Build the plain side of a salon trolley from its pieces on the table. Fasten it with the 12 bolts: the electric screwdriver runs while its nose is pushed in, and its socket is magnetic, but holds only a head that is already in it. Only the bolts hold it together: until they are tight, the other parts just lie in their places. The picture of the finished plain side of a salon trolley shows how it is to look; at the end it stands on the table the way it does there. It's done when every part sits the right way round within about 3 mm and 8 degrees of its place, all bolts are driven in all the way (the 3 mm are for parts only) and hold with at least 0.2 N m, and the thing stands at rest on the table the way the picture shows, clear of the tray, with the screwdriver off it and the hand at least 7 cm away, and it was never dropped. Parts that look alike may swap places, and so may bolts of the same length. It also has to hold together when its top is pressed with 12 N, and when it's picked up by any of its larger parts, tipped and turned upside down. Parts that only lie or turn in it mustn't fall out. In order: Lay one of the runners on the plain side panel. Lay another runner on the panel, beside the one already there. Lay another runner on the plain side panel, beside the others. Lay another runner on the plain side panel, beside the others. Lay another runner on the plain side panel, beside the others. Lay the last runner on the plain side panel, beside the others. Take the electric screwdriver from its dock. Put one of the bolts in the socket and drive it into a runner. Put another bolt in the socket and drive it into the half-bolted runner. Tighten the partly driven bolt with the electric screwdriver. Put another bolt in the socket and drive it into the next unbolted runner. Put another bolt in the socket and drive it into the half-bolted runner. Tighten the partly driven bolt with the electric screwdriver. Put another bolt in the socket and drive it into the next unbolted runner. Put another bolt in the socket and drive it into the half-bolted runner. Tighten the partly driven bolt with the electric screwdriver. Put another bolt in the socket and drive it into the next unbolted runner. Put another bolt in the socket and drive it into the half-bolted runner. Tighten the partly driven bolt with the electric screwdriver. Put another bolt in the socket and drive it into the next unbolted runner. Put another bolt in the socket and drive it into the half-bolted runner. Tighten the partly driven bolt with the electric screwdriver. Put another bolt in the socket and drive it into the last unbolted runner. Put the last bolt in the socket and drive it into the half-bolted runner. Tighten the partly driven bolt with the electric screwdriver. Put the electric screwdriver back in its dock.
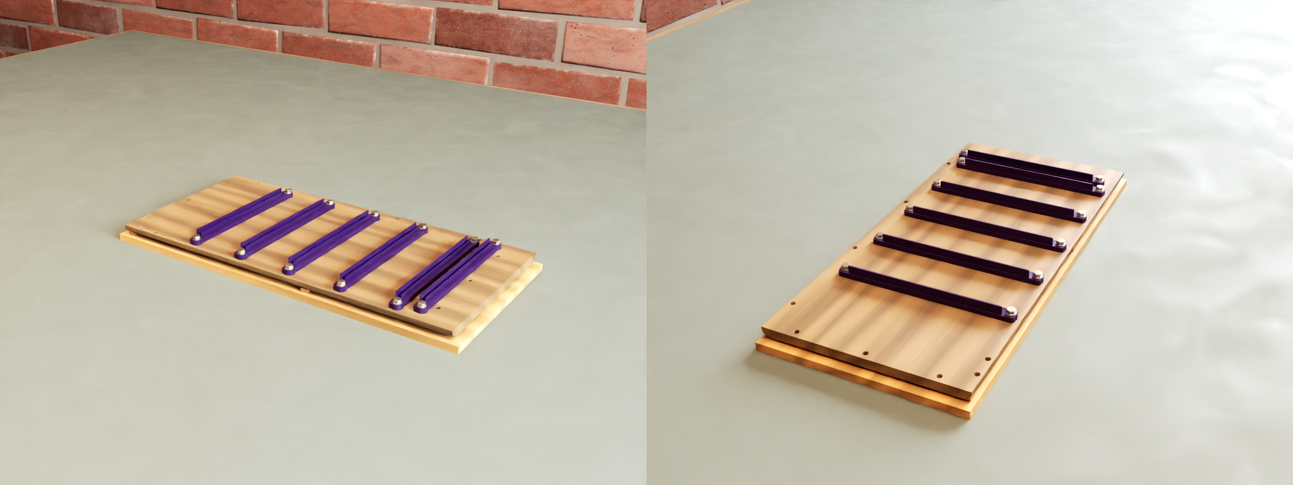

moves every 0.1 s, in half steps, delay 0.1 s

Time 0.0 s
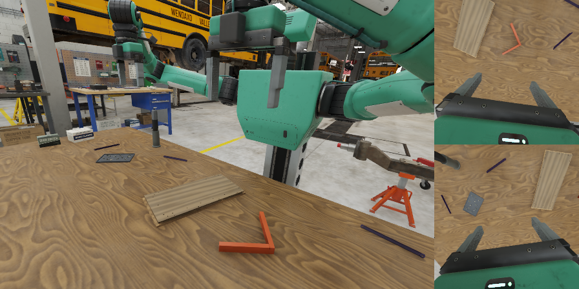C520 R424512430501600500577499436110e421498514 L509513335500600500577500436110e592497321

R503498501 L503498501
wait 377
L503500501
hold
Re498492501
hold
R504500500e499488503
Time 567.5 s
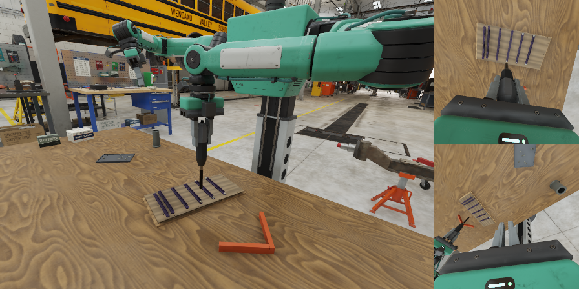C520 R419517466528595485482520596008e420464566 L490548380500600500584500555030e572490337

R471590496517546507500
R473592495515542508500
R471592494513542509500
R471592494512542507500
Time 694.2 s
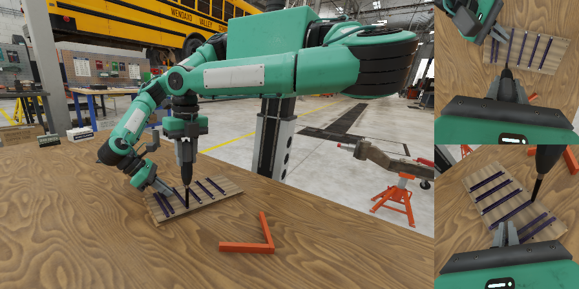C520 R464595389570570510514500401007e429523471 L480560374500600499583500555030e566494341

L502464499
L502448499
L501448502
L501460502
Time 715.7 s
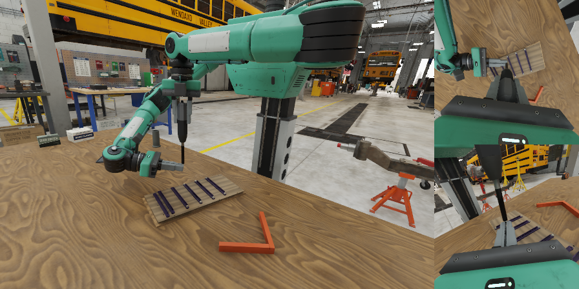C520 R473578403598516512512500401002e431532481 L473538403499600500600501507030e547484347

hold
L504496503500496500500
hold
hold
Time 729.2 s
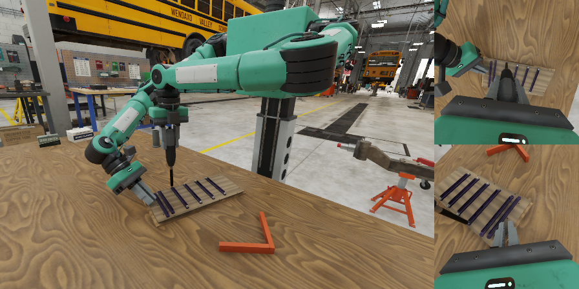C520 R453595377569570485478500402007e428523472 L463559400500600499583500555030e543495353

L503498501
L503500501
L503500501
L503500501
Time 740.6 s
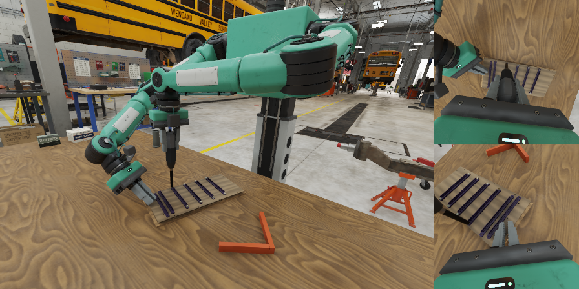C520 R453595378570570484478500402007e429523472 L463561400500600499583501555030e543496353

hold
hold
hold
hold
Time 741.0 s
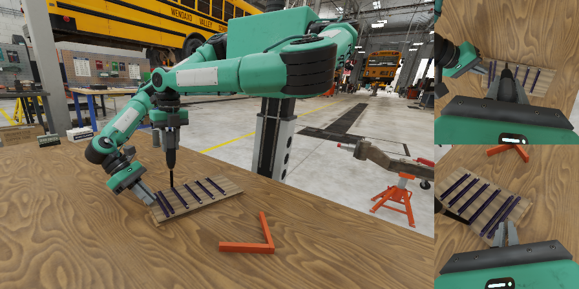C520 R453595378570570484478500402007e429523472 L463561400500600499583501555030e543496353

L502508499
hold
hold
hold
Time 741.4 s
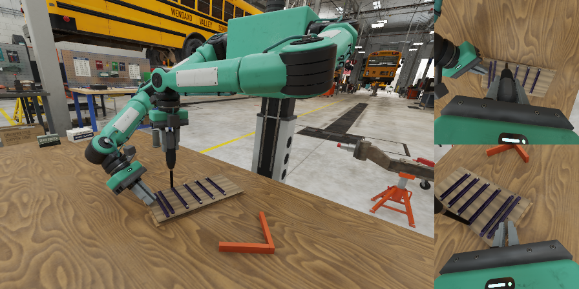C520 R453595378570570484478500402007e429523472 L463561400500600499583500555030e543496353

hold
hold
hold
L504508500
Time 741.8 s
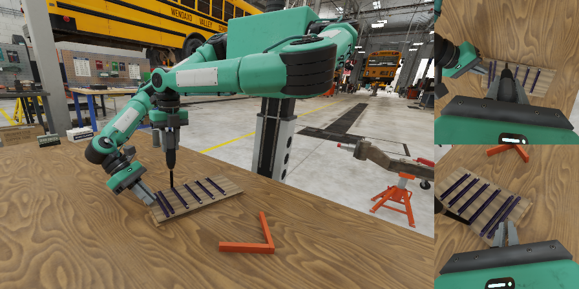C520 R453595378570570484478500402007e429523472 L463561400500600499583500555030e543496353

hold
hold
hold
hold
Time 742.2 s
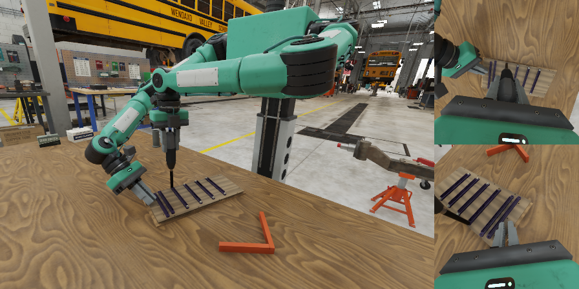C520 R453595378570570484478500402007e429523472 L463561400499600499583501555030e543496353

hold
L503508501
hold
hold
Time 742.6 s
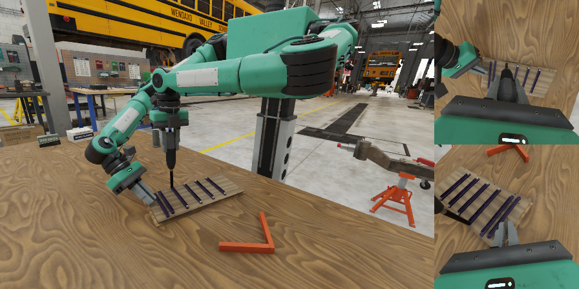C520 R453595378570570484478500402007e429523472 L463561400500600499583501555030e543497353

hold
hold
hold
hold
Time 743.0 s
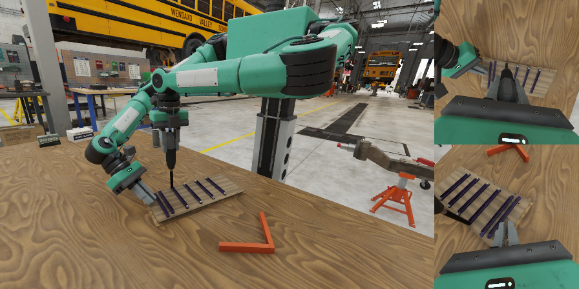C520 R453595377570570484478500402007e429523472 L463561400500600499583501555030e543497353

hold
L502508499
hold
hold
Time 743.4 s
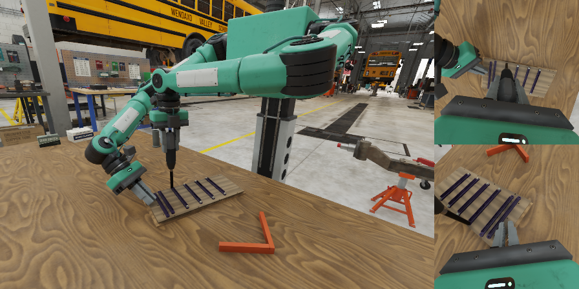C520 R453595377570570484478500402007e429523472 L463561400500600499583500555030e543497353

hold
hold
hold
hold
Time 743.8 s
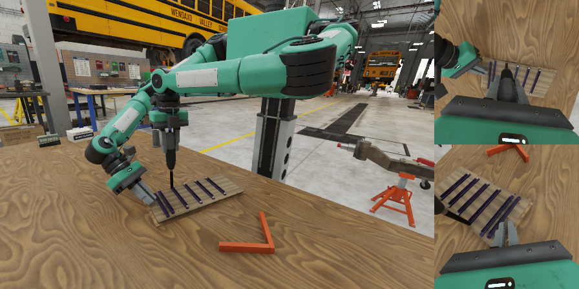C520 R453595377570570484478500402007e429523472 L463561400500600500583500556030e543497353

hold
hold
hold
L504502500
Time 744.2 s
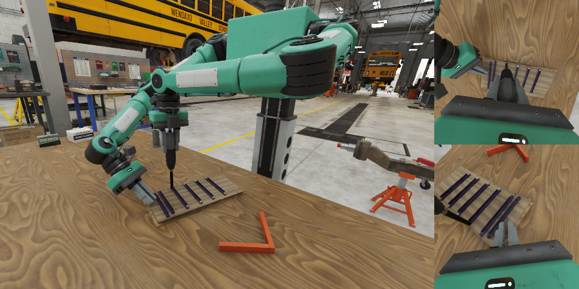C520 R453595377570570484478500402007e429523472 L463562400500600499583500555030e543497353

L504490500
L504474498
L506456495
L516448481
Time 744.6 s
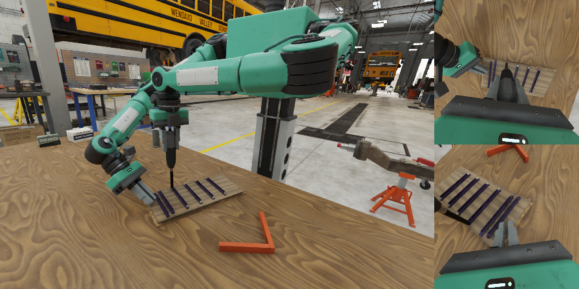C520 R453595377570570484478500402007e429523472 L463558399500600500583500555030e543494352

L533468458
L546490438
L550498429
L549498430
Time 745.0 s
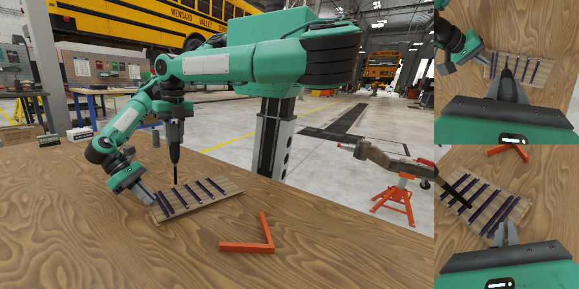C520 R453595377570570484478500402007e429523472 L469553391500600499583501555030e551492347

L547496435
L542498444
L528498460
L516498477
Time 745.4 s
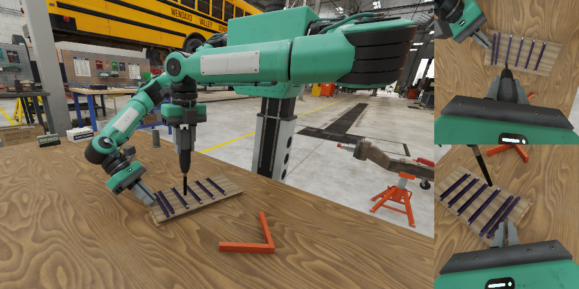C520 R453595377570570484478500402007e428523472 L480553375500600500583501555030e566490339

hold
hold
hold
hold
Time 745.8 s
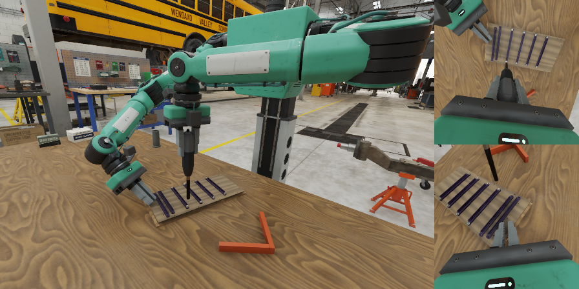C520 R453595377570570484478500402007e428523472 L481553373500600500583500555030e567490339

hold
hold
hold
hold
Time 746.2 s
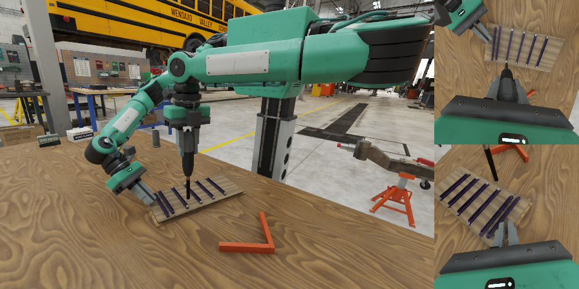C520 R453595377570570484478500402007e428523472 L481553373500600500583500555030e567490339

hold
hold
hold
hold
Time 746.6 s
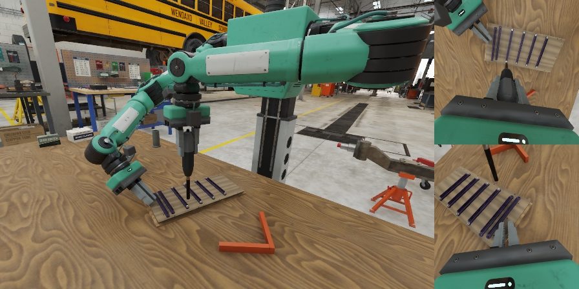C520 R453595377570570484478500402007e428523472 L481553373500600500583500555030e567490339

hold
hold
hold
hold
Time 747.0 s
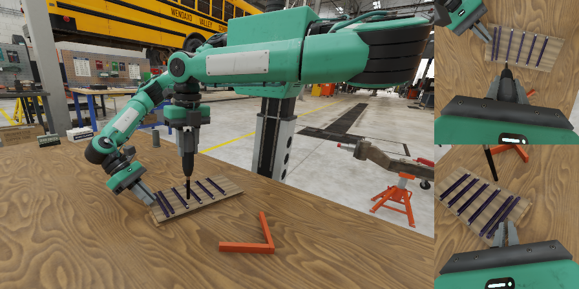C520 R453595377570570484478500402007e428523472 L481553374500600500583500555030e567490339

hold
hold
hold
hold
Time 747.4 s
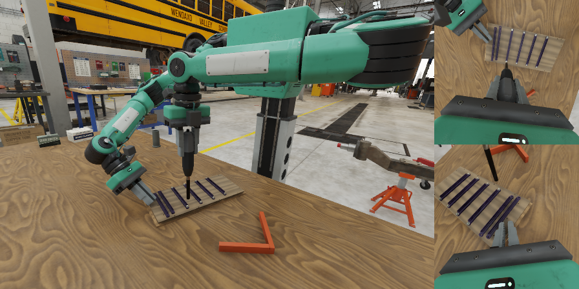C520 R453595377570570484478500402007e428523472 L481553374500600500583500555030e567490339

hold
L501502502
L498514501
L496524500
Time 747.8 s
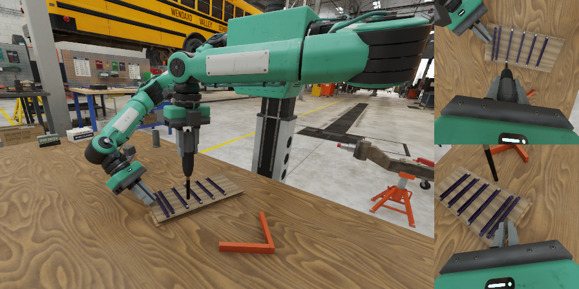C520 R453595377570570484478500402007e428523472 L481553374500600500583500555030e567490339

L498522501
L501518502
L503512501
L501504502
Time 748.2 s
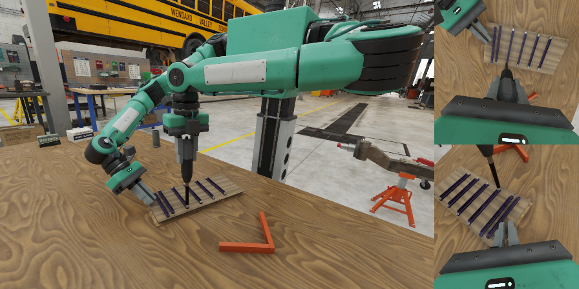C520 R453595377570570484478500402007e428523472 L480559374500600500583500555030e566493340

L501500502
hold
hold
hold
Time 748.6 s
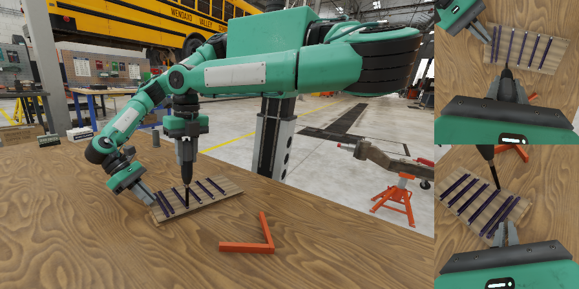C520 R453595377570570484478500402007e429523472 L480560374500600499583501555030e566493340

hold
hold
hold
hold
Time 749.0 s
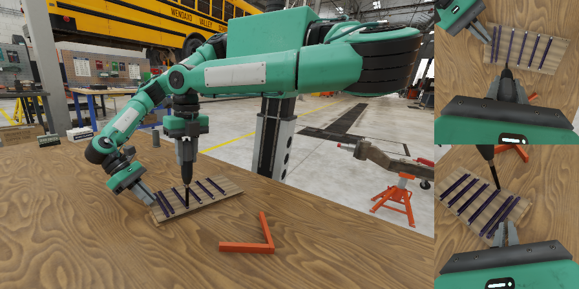C520 R453595377570570484478500402007e429523472 L480560374500600499583501555030e566493340

hold
hold
hold
hold
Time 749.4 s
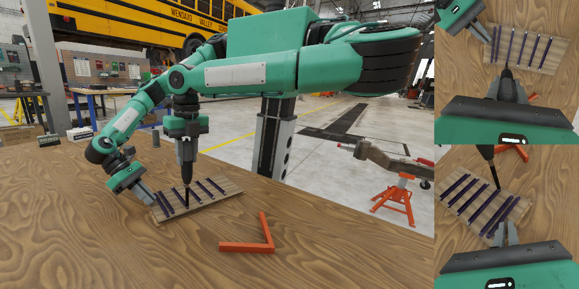C520 R453595377570570484478500402007e429523472 L480560374500600499583501555030e566493340

hold
hold
hold
hold
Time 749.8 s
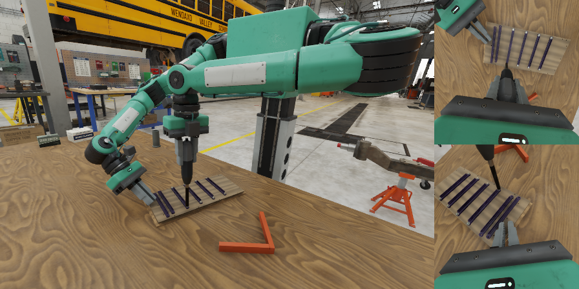C520 R453595377570570484478500402007e429523472 L480560374500600499583501555030e566493340

hold
hold
L503498501
L504498503
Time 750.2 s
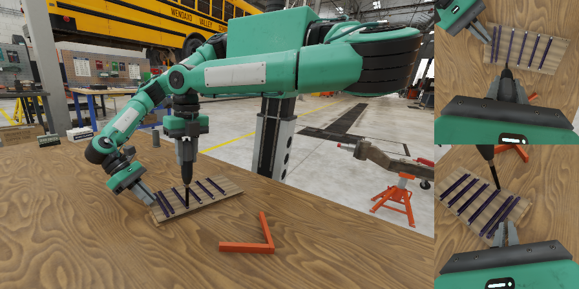C520 R453595377570570484478500402007e429523472 L480560374500600499583501555030e566493340

L504498503
hold
L504498503
hold
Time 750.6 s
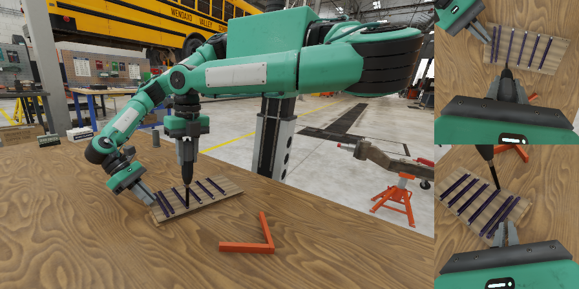C520 R453595377570570484478500402007e429523472 L480560374499600499583501555030e566493340

L501498502
L500498500
L500500500
L499500498
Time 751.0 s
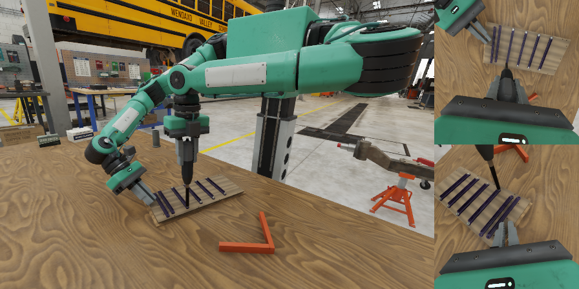C520 R453595377570570484478500402007e429523472 L480560374500600499583501555030e566493340

hold
hold
hold
hold
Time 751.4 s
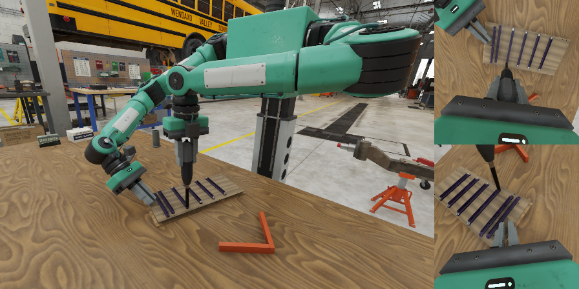C520 R453595377570570484478500402007e429523472 L480560374500600500583500555030e566494340

hold
hold
hold
hold
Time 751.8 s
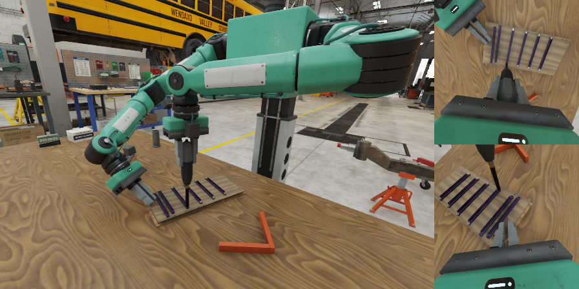C520 R453595377570570484478500402007e429523472 L480560374500600500583500555030e566494340

hold
hold
hold
hold
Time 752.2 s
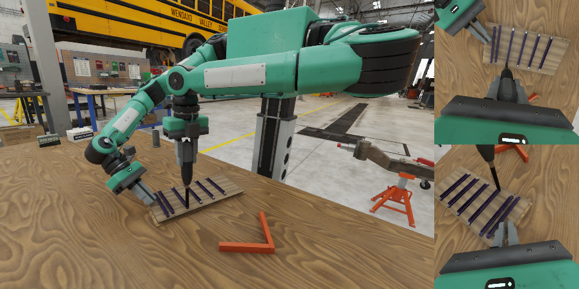C520 R453595377570570484478500402007e429523472 L480560374500600500583500555030e566494340

hold
hold
L501500502
R502506504 L500504500498500501500
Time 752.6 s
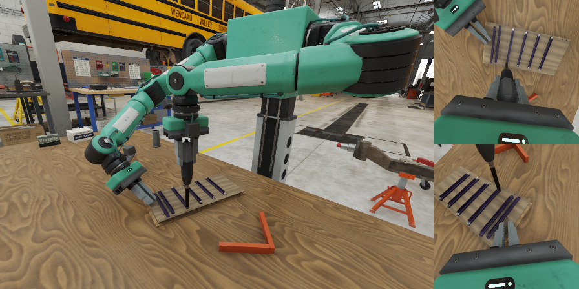C520 R453595377570570484478500402007e429523472 L480560374500600500583500555030e566494340

L502508499
L502512499
L502510499
L502508499
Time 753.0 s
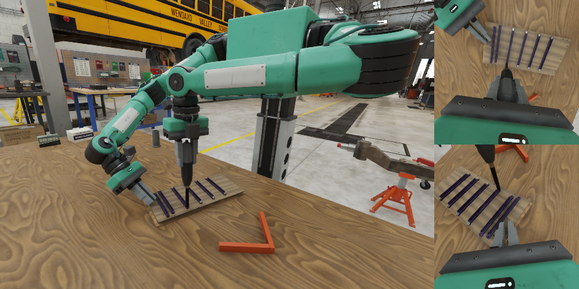C520 R453595377570570484478500402007e429523472 L480561374500600500583500555030e566494340

hold
hold
hold
L502508499
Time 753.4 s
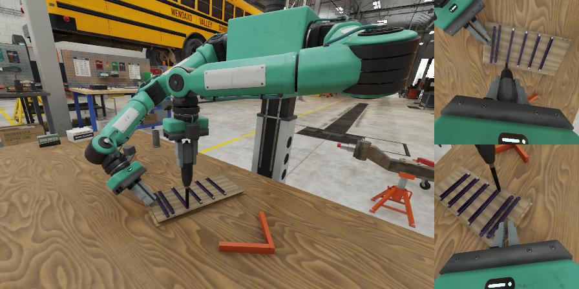C520 R453595377570570484478500402007e429523472 L480561374500600500583500555030e566494340

hold
hold
hold
hold
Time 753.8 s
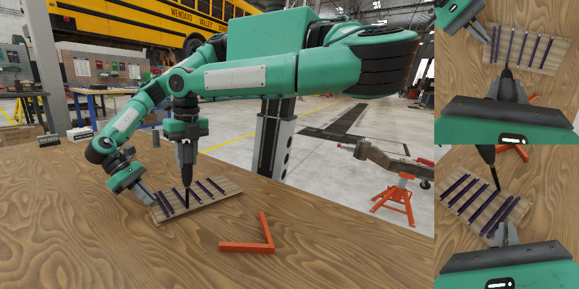C520 R453595377570570484478500402007e429523472 L480561374500600500583500555030e566494340

L503508501
hold
L502508499
hold
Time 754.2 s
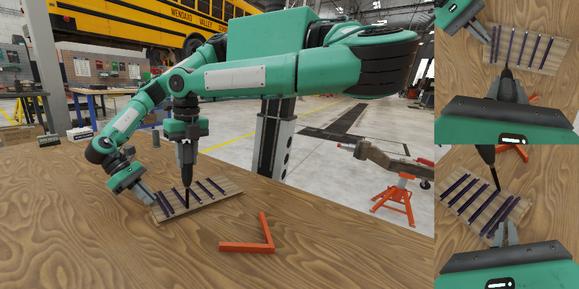C520 R453595377570570484478500402007e429523472 L480561374500600500583500555030e566494340

hold
hold
hold
hold
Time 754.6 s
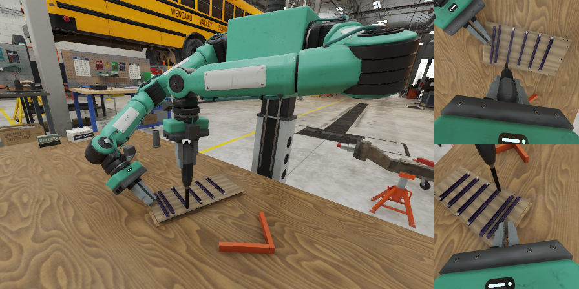C520 R453595377570570484478500402007e429523472 L480561374500600500583500556030e566494340

hold
hold
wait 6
L502502499
L502488499
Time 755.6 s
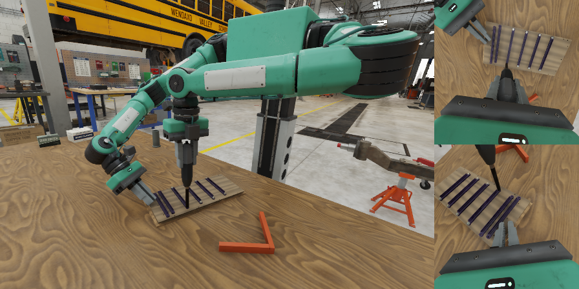C520 R453595377570570484478500402007e429523472 L480561374500600500583500555030e566494340

L502472499
L502456499
L503448501
L504458503
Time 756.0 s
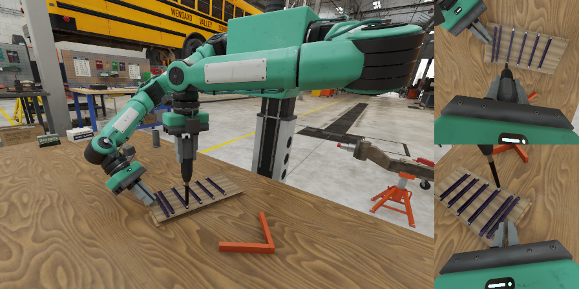C520 R453595377570570484478500402007e429523472 L480555373500600499583501555030e566490339

R504498503 L503472501
R504480503
R495458509501502502500
R475446527505504506500
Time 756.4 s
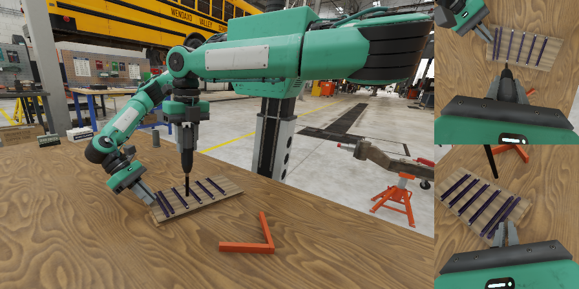C520 R453593377569570485478500402007e426521474 L480550373500600499583501555030e566489339

R457454549511508510500 L502496504
R440474564513512514500
R432494575515514513500
R432498575516514515500
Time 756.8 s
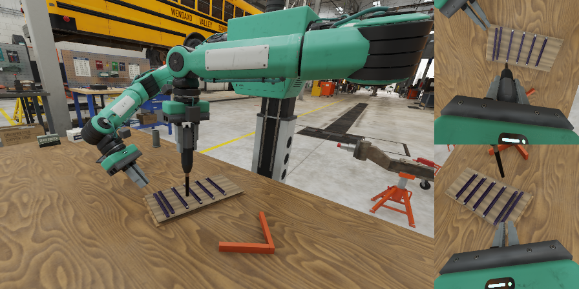C520 R442585389562577486471506405007e417514487 L480550373500600499583501555030e566489339

R433496574514514515500
R431498573514514515500
R431500573514516515500
R433500574514516515500
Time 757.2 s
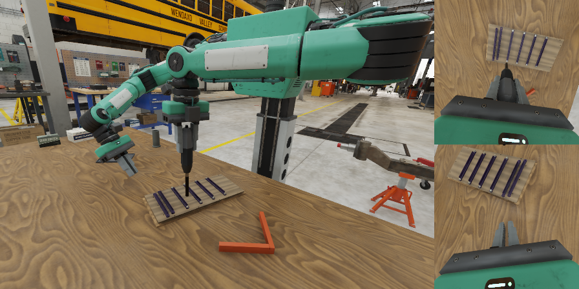C520 R428585403553584488460512409007e413509498 L480550373500600499583501555030e566489339

R435498573512516516500
R433498572512516516500
R433496572512516516500e488470545
R435494573510516517500
